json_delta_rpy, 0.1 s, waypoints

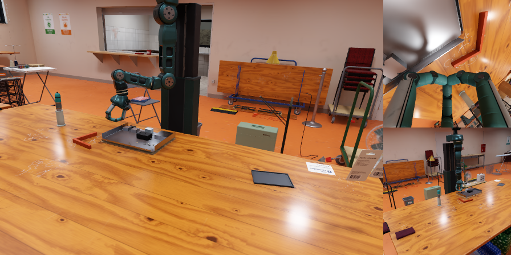R 327 -192 82, 37 -36 -86, 48 -72 51, 0, tips 0 -8 136, 7 4 136, -8 4 136. Base. Camera 1257 692 494, -86 -38 -34, -41 91 5

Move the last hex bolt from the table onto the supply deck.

{"arm": {"position": {"x": 7.3, "y": 53.8, "z": -1.0}, "rotation": {"roll": 13.7, "pitch": 3.2, "yaw": -28.4}, "thumb": {"thumb_x": 0.0, "thumb_y": 2.8, "thumb_z": -1.4}, "index": {"index_x": -3.1, "index_y": -2.0, "index_z": -2.4}, "middle": {"middle_x": 4.1, "middle_y": -2.6, "middle_z": -3.0}}, "base": {"forward": 0.1, "left": 0.0, "turn_left": 0.0}}
